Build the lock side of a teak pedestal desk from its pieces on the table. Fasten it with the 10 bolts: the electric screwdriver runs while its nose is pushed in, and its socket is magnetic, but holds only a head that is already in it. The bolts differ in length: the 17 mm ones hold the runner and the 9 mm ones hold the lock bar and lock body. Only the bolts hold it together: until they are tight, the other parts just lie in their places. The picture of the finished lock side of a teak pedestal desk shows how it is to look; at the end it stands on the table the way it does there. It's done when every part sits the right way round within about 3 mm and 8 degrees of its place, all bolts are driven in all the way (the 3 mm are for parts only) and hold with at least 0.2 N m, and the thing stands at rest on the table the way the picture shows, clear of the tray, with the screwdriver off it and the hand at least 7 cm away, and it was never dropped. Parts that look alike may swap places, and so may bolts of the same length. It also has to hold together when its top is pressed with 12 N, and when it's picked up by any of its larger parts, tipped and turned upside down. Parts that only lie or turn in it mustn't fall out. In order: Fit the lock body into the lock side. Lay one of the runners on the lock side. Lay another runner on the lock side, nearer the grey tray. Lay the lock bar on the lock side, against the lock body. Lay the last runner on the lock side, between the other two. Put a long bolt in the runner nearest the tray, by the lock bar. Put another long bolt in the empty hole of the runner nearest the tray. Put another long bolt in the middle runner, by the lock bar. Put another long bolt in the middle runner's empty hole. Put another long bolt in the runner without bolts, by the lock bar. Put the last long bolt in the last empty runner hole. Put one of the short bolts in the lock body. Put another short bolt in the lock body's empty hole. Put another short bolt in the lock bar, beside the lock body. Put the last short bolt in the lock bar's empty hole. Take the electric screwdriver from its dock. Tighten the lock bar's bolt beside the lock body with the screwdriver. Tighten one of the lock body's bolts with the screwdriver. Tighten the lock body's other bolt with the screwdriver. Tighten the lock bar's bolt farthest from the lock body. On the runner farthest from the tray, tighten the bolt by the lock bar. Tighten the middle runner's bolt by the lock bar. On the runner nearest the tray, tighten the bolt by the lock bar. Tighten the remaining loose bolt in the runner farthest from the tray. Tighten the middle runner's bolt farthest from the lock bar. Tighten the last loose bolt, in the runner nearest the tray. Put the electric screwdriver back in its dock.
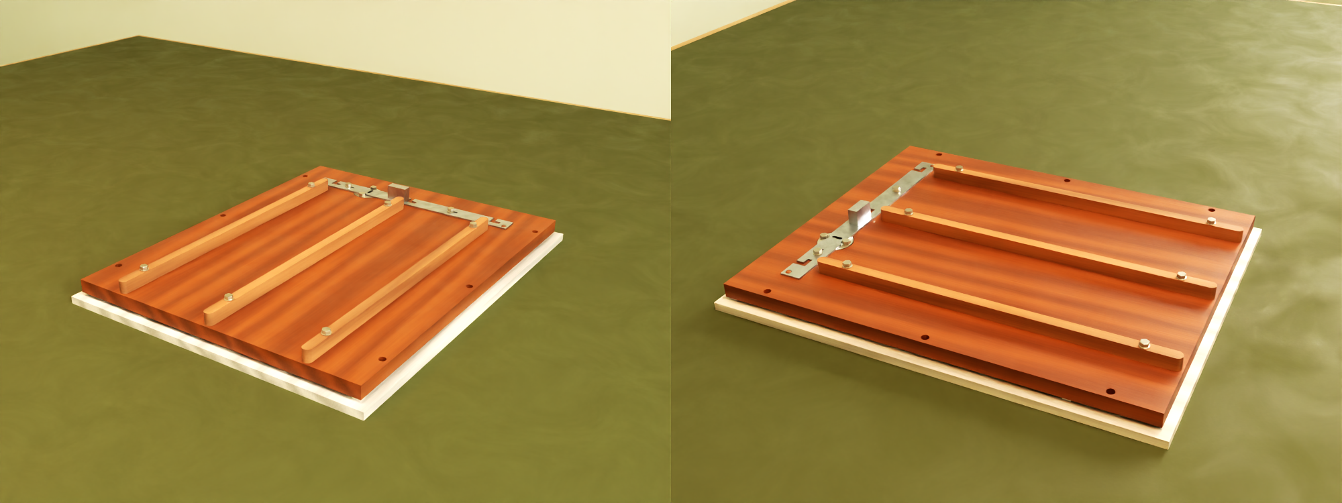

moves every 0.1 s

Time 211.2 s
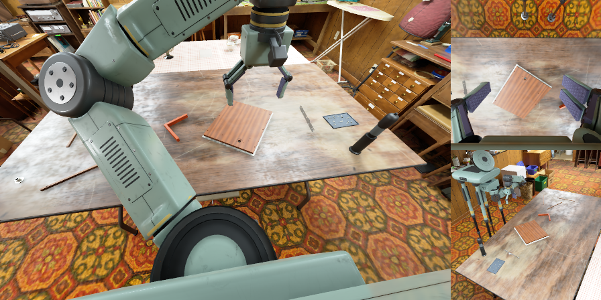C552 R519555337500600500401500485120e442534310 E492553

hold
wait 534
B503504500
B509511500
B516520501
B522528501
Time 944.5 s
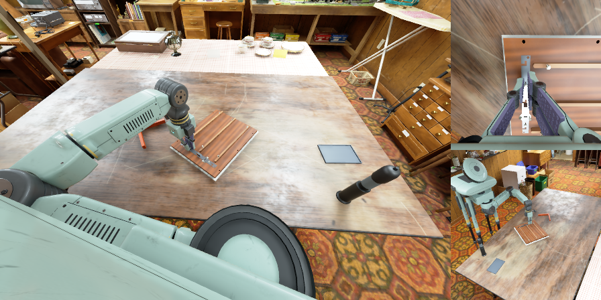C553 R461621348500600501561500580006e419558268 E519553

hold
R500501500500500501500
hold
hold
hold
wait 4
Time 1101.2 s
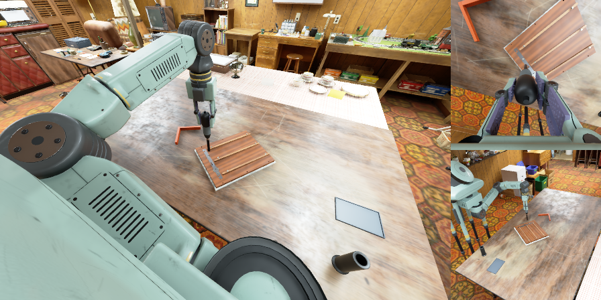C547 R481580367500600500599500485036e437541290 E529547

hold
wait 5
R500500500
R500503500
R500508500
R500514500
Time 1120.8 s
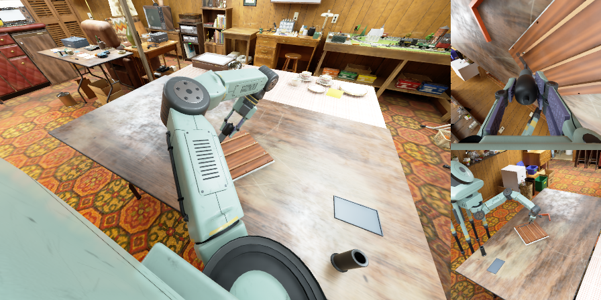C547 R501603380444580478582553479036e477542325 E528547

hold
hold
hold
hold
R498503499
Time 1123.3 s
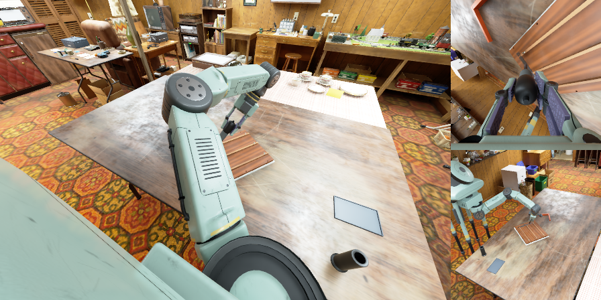C547 R502600380445581479583551480036e478540325 E528547

R486488494505497490500
R480488492505497487500
R478489491505497486500
R478490490506497486500
R478490489506497487500
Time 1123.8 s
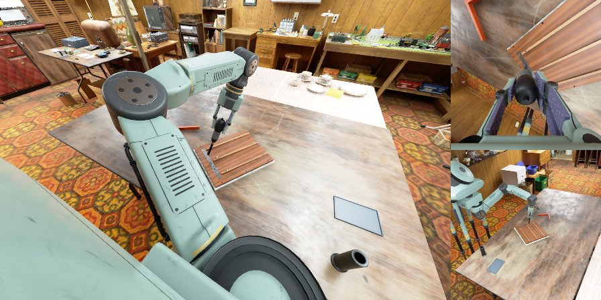C547 R492594376468594487594531490036e460535312 E528547

R478491489505498486500e461506471
R477493489505498486500e459517471
R476495489506498486500
R476495488506499486500
R480496490505499488500
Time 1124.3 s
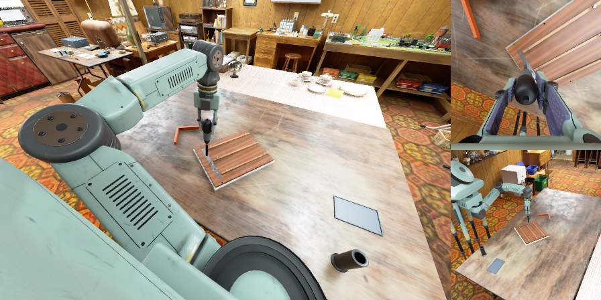C547 R480591370493600497600507495036e440541295 E528547

R484498492504500490500
R491499496
hold
hold
hold
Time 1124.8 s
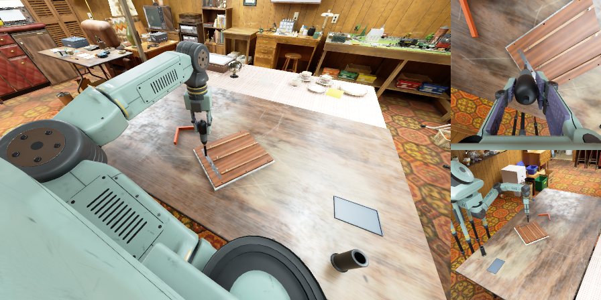C547 R476591368499600500600501495036e435544289 E528547

hold
R500499499
hold
hold
R500499500500500499500
hold
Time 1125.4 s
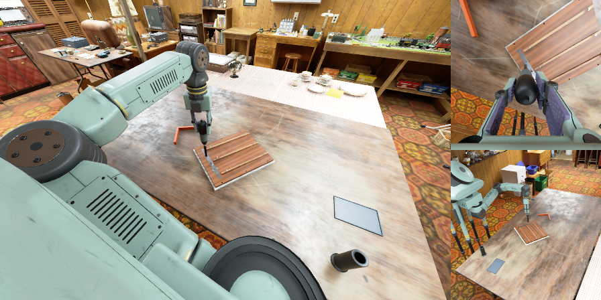C547 R476591368500600500600500495036e435544289 E528547

hold
hold
hold
hold
hold
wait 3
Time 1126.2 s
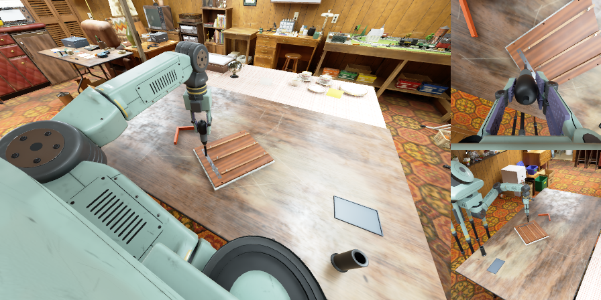C547 R476591368500600500600500495036e435544289 E528547

hold
hold
hold
hold
hold
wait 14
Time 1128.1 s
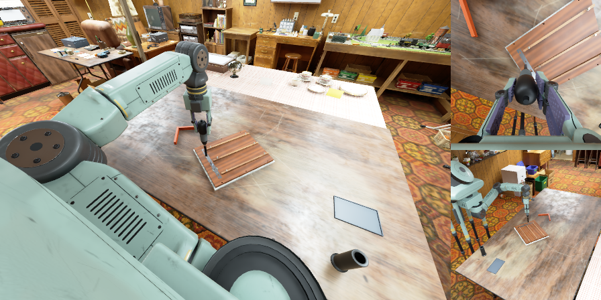C547 R476591368500600500600500495036e435544289 E528547

hold
hold
hold
hold
hold
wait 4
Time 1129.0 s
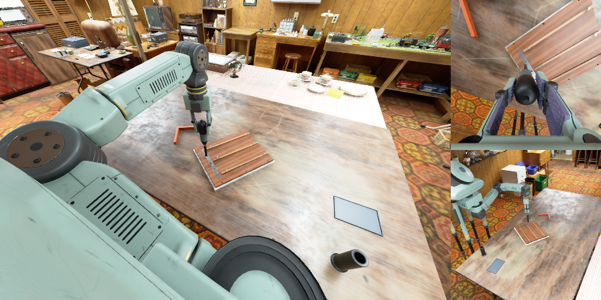C547 R476591368500600500600500495036e435544289 E528547

hold
hold
hold
hold
hold
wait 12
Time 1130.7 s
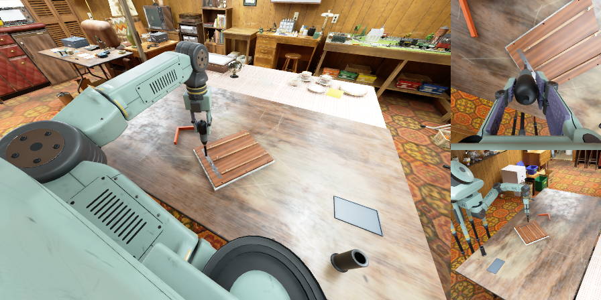C547 R476591368500600500600500495036e435544289 E528547

R500500502
R501501505
R501502507
R501502507
hold
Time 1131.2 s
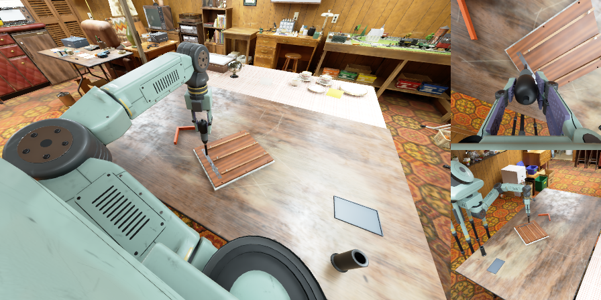C547 R477592371500600499600500495036e436544291 E528547

hold
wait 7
R500500500
R500502501
R500503501
R500502500
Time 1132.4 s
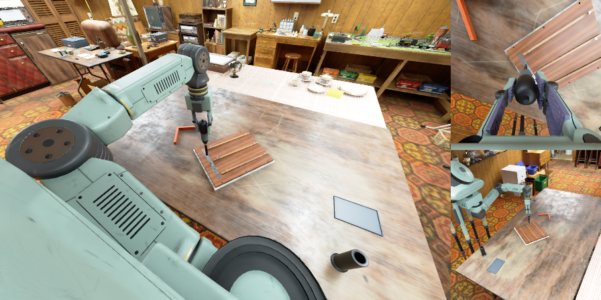C547 R477593371500600500600500495036e436545291 E528547

R500501500
hold
hold
hold
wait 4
R500501500
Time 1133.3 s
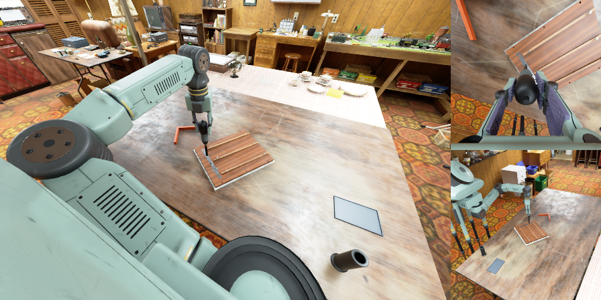C547 R477594371500600499600500495036e436545291 E528547

R500503499
R500504499
R500505500
hold
R500504500
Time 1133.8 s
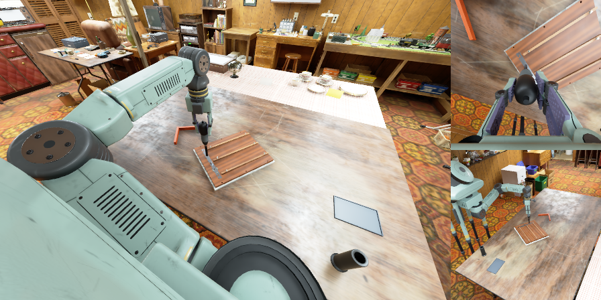C547 R477595371500600500600500495036e436546291 E528547

hold
R500504500
R500504500
hold
R500505500
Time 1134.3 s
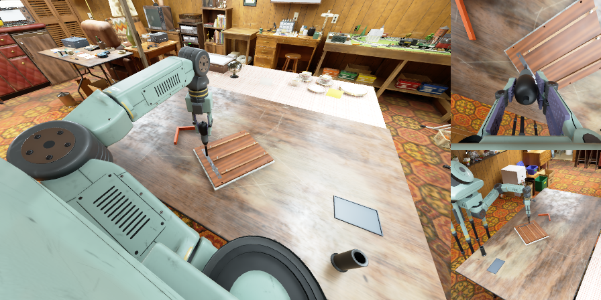C547 R477595371500600500600500495036e436546291 E528547

hold
R500504500
hold
hold
R500505500
